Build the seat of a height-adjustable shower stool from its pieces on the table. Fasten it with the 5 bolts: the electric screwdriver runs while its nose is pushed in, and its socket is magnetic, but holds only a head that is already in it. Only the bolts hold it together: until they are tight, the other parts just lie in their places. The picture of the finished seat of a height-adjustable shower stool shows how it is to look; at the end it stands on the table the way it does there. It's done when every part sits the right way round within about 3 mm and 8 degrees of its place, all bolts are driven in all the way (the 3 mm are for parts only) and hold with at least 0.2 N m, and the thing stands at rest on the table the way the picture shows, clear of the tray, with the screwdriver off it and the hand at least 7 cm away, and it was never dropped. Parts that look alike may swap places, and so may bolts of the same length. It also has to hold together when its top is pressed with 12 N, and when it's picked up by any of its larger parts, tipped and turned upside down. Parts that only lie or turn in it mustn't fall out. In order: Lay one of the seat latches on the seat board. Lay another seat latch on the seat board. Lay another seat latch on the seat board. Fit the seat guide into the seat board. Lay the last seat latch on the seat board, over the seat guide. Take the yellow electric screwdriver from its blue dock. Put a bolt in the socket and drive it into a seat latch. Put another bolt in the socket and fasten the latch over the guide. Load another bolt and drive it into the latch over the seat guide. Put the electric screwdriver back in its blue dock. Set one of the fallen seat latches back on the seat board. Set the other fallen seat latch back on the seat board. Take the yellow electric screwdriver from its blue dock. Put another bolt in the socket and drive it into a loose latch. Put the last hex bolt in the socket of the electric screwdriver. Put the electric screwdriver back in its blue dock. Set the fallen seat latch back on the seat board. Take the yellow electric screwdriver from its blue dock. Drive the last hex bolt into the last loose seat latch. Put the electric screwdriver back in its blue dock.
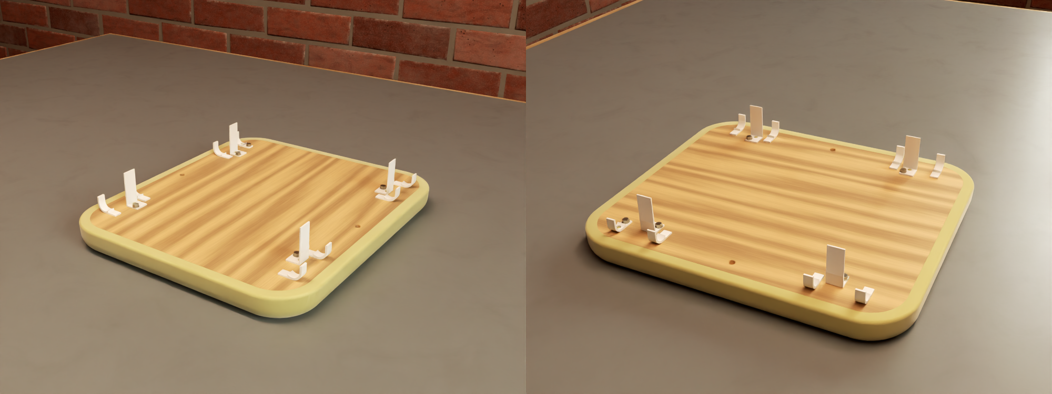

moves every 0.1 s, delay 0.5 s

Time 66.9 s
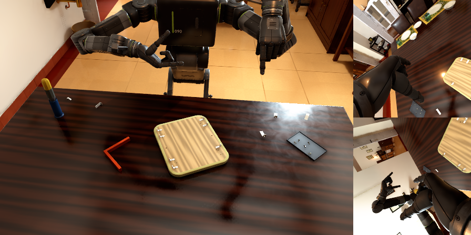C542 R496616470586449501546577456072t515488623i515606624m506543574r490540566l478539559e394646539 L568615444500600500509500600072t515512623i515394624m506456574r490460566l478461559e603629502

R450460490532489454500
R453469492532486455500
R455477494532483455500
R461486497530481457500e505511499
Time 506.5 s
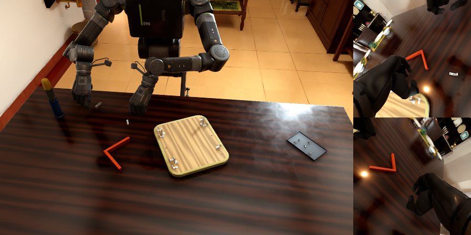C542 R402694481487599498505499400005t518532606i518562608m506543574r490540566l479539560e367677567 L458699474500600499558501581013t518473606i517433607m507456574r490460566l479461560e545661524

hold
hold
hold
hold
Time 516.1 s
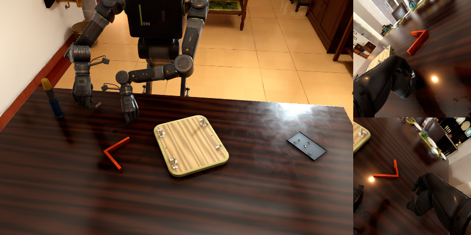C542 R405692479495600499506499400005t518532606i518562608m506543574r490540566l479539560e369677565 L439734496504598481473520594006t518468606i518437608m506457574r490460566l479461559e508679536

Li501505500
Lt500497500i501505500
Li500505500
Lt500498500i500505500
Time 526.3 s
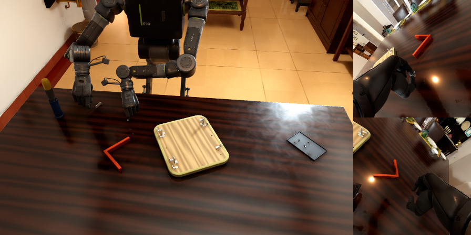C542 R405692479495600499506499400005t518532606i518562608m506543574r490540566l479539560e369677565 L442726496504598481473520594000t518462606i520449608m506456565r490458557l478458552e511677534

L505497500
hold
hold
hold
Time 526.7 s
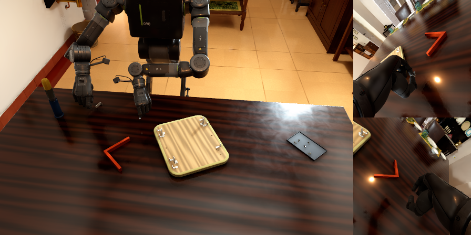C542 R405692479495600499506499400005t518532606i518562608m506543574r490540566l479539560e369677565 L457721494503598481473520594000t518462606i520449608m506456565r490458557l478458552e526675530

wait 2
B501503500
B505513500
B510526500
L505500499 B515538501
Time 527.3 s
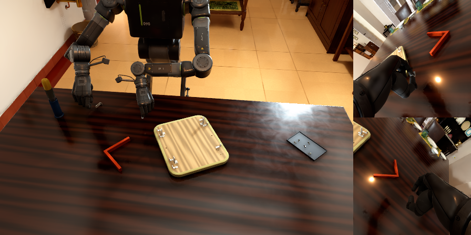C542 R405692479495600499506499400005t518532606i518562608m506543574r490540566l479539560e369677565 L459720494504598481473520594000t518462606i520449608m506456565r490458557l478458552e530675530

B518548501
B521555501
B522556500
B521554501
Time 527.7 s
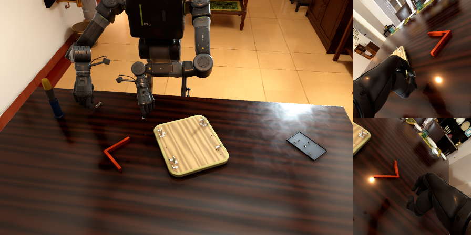C542 R407692478495600499506499400005t518532606i518562608m506543574r490540566l479539560e371677564 L461720492504598480473520594000t518462606i520449608m506456565r490458557l478458552e532675529

B518548501
B515540501
B510528500
B505515500
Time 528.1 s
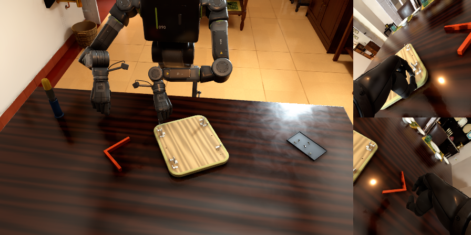C542 R430692466495600499506499400005t518532606i518562608m506543574r490540566l479539560e390677553 L483720481504598481472519594000t518462606i520449608m506456565r490458557l478458552e551675520

hold
hold
hold
hold
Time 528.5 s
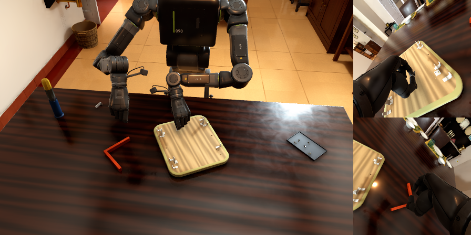C542 R449692456494600499507499400005t518532606i518562608m506543574r490540566l479539560e410677544 L502720472503598481472519594000t518462606i520449608m506456565r490458557l478458552e571675509

hold
hold
hold
hold
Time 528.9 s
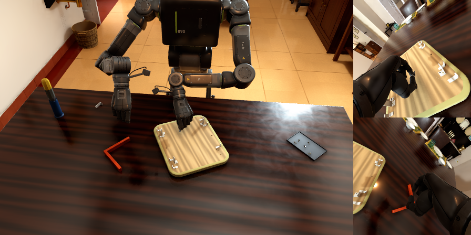C542 R449692456495600499506499400005t518532606i518562608m506543574r490540566l479539560e413677542 L503720472504598481472520594000t518462606i520449608m506456565r490458557l478458552e574675508

hold
hold
hold
hold
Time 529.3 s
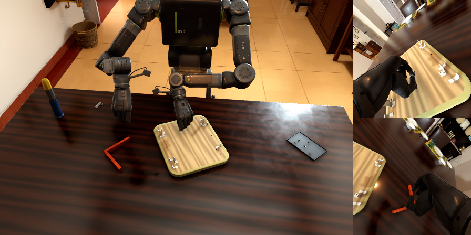C542 R450692456495600499507499400005t518532606i518562608m506543574r490540566l479539560e414677542 L504720471504598481472519594000t518462606i520449608m506456565r490458557l478458552e574675508

hold
hold
hold
hold
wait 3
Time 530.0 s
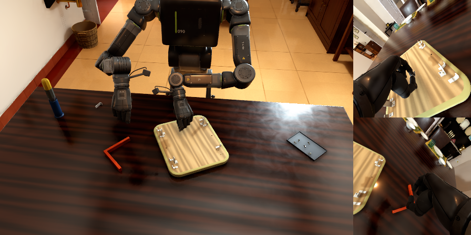C542 R450692456495600499506499400005t518532606i518562608m506543574r490540566l479539560e414677542 L503720471504598481472520594000t518462606i520449608m506456565r490458557l478458552e574675508

hold
hold
Li500503499
hold
Lt501496498
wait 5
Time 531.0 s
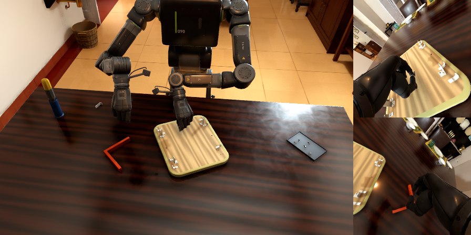C542 R450692456495600499507499400005t518532606i518562608m506543574r490540566l479539560e414677542 L503720471504598481472520594000t518462606i519449608m507456565r490458557l478458552e574675508

Li501504498
hold
L502499500501501500500
L505498497505504498500
L509497493509506496500
L512497490512508495500
L513499489514510495500
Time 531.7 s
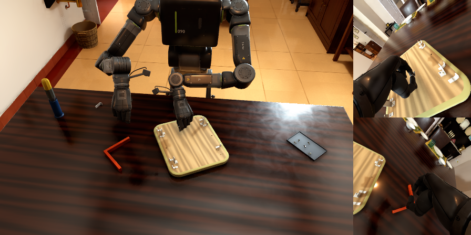C542 R450692456495600499506499400005t518532606i518562608m506543574r490540566l479539560e414677542 L503720471504598481472520594000t519462606i519449608m507456565r490458557l478458552e574675508

L514498488514512495500
L514498489513513496500
L515497489513513498500
R504500501500499501500 L516498490513513499500
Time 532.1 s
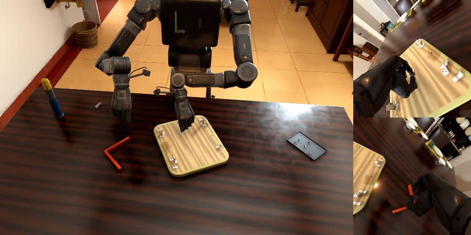C542 R450692456495600499506499400005t518532606i518562608m506543574r490540566l479539560e414677542 L506720469507599489479512597000t519462606i520449608m507456565r490458557l478458552e576673507

R515505499499495502500 L517497489512514500500
R527510497498491503500 L516498490512515501500
R537514496497488504500 L517498488511516502500e515489498
R541515496497486505500 L518498488509516504500
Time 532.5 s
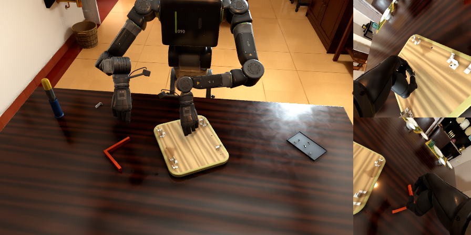C542 R450692456495600499507499400005t518532606i518562608m506543574r490540566l479539560e414677542 L512720465514599508497493600000t519462606i520449608m507456565r490458557l478458552e581668504

R543517496497485505500 L518497487508516506500
R543518496497485505500 L518498487507516507500
R544517496496486505500 L519498487505516507500
R544517495496486505500 L520497488503517508500
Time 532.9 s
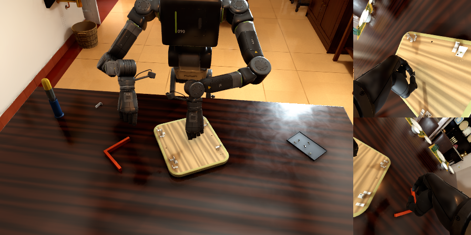C542 R457695455492600497515498401005t518532606i518562608m506543574r490540566l479539560e416678541 L518719460517596523518474595000t519462606i520449608m507456565r490458557l478458552e587664503

R544518495496485506500 L520497489501517510500
R543518495497485506500 L520497490499516511500
R543518496497485505500 L520498490496515511500t500496499
R543517496496485504500 L520498490494514511500
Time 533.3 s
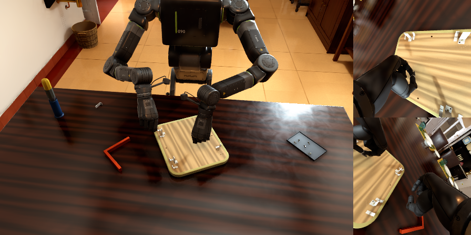C542 R475703453486598490536496407005t518532606i518562608m506543574r490540566l479539560e424681537 L526718454515594530541467585000t519462606i520449608m507456565r490458557l478458552e593661503

R542518496496486505500 L520497491492513511500
R542518495497486505500 L519497491490512511500
R541516495497486505500 L519498491489511511500
R536513496497487504500 L519498491487509510500
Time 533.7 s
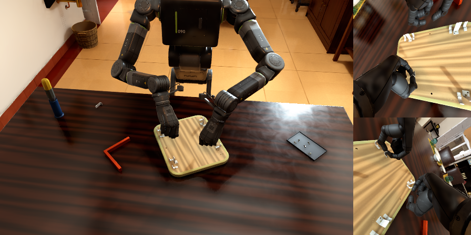C542 R493711450480596482556496417005t518532606i518562608m506543574r490540566l479539560e434683532 L534718449509596527565473572000t519462606i520449608m507456565r490458557l478458552e601661506

R527509498497490503500 L520498490485507509500
R517506500498494501500 L518500491485506508500
R507502500499497500500 L514506493488505507500
L510513495491504505500e503509508
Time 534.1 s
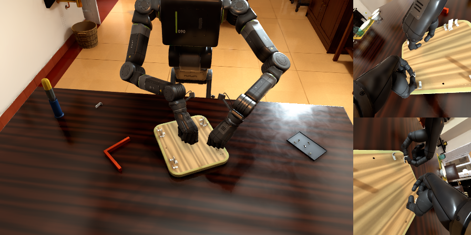C542 R511719447477594474572498431005t518532606i518562608m506543574r490540566l479539560e445683528 L542717444497599514580494560000t518462606i520449608m507456565r490458557l478458552e609663511

L503517498
R499498501 L500516500
L499508501
hold
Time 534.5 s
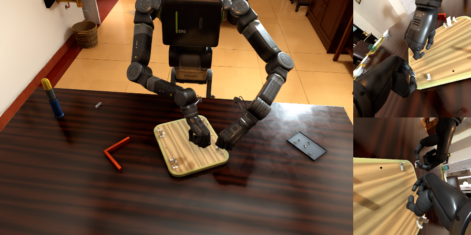C542 R521723446477592468581500441005t518533606i518562608m506543574r490540566l479539560e454681525 L550718439485599495585516550000t518462606i520449608m507456565r490458557l478458552e615667517

hold
L499499501
hold
hold
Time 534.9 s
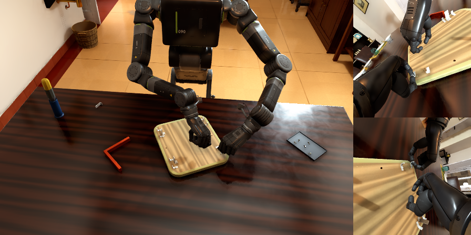C542 R521723445477592468581499441005t518532606i518562608m506543574r490540566l479539560e454681525 L552725438481598490586521547000t518462606i520449608m507456565r490458557l478458552e615670519

hold
hold
hold
Lt501496498
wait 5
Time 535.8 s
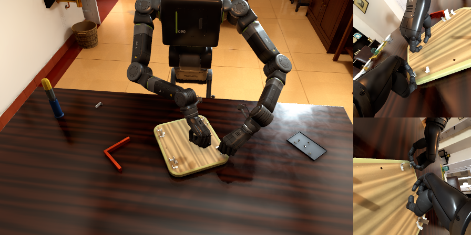C542 R521723446477592468581499441005t518532606i518562608m506543574r490540566l479539560e454681525 L552725438481598490586521547000t518462606i520449608m507456565r490458557l478458552e615670519

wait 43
Lt501497498
hold
hold
hold
hold
hold
hold
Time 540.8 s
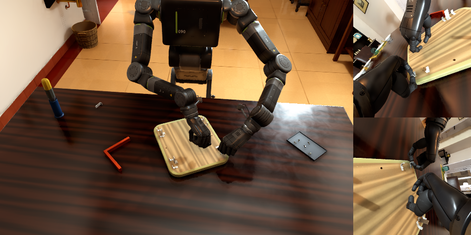C542 R521723446477592468581499441005t518532606i518562608m506543574r490540566l479539560e454681525 L552725438481598490586521547000t519462606i520449608m507456565r490458557l478458552e615670519

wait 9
L498500501498499500500
L497502502496498500500
L497503503
L498501502498499500500
hold
hold
hold
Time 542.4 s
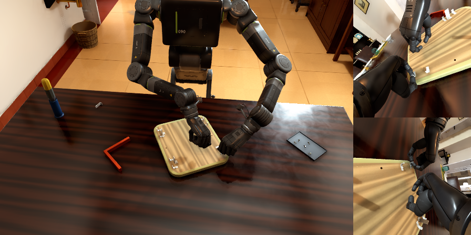C542 R521723446477592468581499441005t518532606i518562608m506543574r490540566l479539560e454681525 L551725438481598489585522548000t519462606i520449608m507456565r490458557l478458552e615671520

hold
hold
hold
hold
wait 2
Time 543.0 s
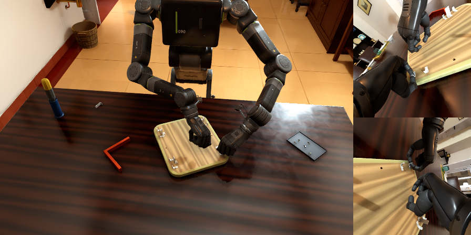C542 R521723446477592468581499441005t518532606i518562608m506543574r490540566l479539560e454681525 L551726438482597486584523548000t519462606i520449608m507456565r490458557l478458552e616672521

hold
hold
hold
hold
hold
hold
hold
Li500504497
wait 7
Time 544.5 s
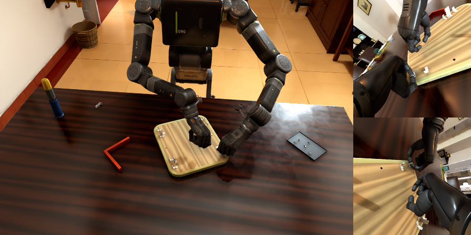C542 R521723446477592468581499441005t518533606i518562608m506543574r490540566l479539560e454681525 L551726438482597486584523548000t519462606i519449608m507456565r490458557l478458552e616672521

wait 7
Lt500496499
hold
hold
hold
Li501504498
hold
hold
hold
hold
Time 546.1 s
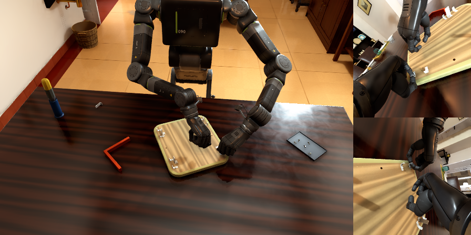C542 R521723446477592468581499441005t518533606i518562608m506543574r490540566l479539560e454681525 L551726438482597486584523548000t518462606i519449608m507456565r490458557l478458552e616672521

hold
hold
hold
hold
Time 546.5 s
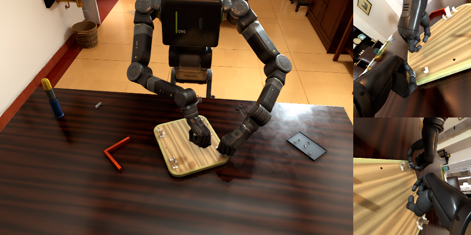C542 R521723446477592468581499441005t518532606i518562608m506543574r490540566l479539560e454681525 L551726438482597486584523548000t518462606i520449608m507456565r490458557l478458552e616672521

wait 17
L499499501
L499500501
hold
L499500501
L499500500
hold
hold
L499500501
hold
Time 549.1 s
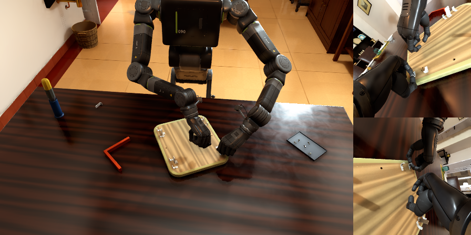C542 R521723446477592468581499441005t518532606i518562608m506543574r490540566l479539560e454681525 L551726438482597486584523548000t518462606i520449608m507456565r490458557l478458552e616672521

hold
hold
hold
hold
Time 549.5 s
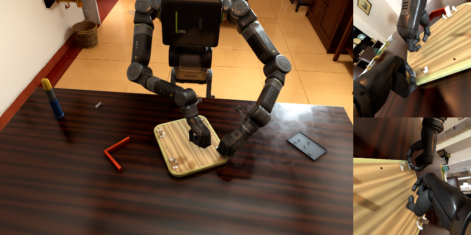C542 R521723446477592468581499441005t518533606i518562608m506543574r490540566l479539560e454681525 L551727438481597486584523548000t518462606i520449608m507456565r490458557l478458552e615672521

hold
hold
hold
hold
hold
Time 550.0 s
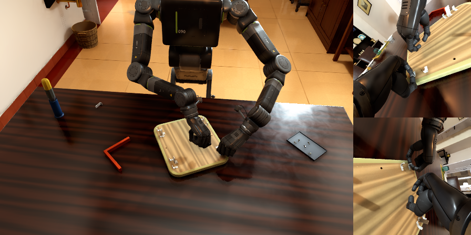C542 R521723446477592468581499441005t518532606i518562608m506543574r490540566l479539560e454681525 L551727438481597486584523548000t518462606i520449608m507456565r490458557l478458552e615672521

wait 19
Li500503498
hold
hold
hold
hold
hold
hold
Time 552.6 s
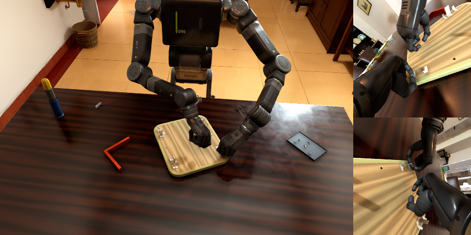C542 R521723446477592468581499441005t518532606i518562608m506543574r490540566l479539560e454681525 L551727438481597486584523548000t518462606i519449608m507456565r490458557l478458552e615672521

Lt501496498
hold
hold
hold
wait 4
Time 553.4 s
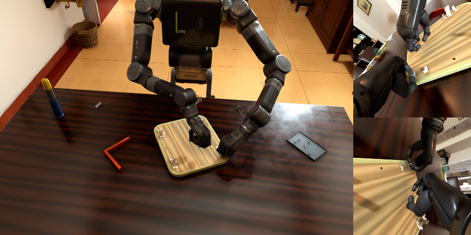C542 R521723446477592468581499441005t518532606i518562608m506543574r490540566l479539560e454681525 L551727438481597486584523548000t518462606i519449608m507456565r490458557l478458552e615672521

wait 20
L499497501
L499496501
L499496500
L499496500
hold
hold
hold
